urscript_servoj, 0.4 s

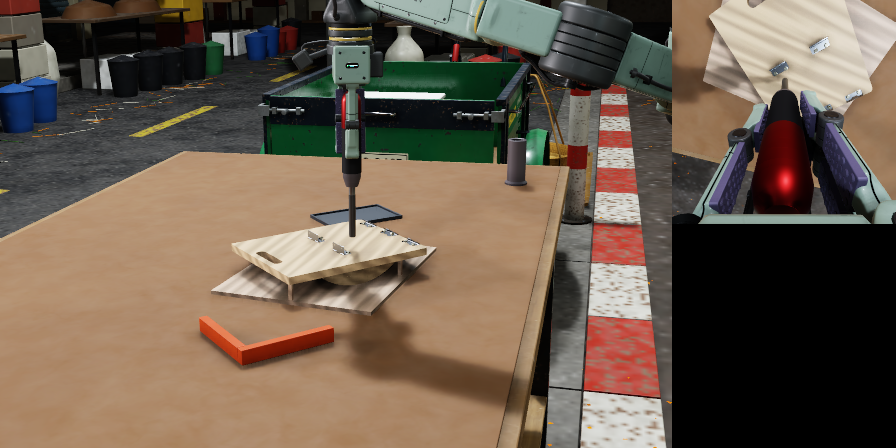R joints -64 105 78 85 77 103 -42, 743 188 209, 0 1 -100, 31 -95 -1, 29. Torso joints 610. Base. Camera 386 1511 483, 27 -92 -28, -96 -27 -2
servoj([-1.1159, 1.8290, 1.3639, 1.4802, 1.3353, 1.7937, -0.7286])
rq_move(193)
set_torso([0.610])
set_base([0.000, 0.000, 0.0000])

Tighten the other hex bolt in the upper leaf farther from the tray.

servoj([-1.0937, 1.8216, 1.3806, 1.4425, 1.3504, 1.7851, -0.7073])
rq_move(223)
set_base([0.000, 0.000, -0.0001])
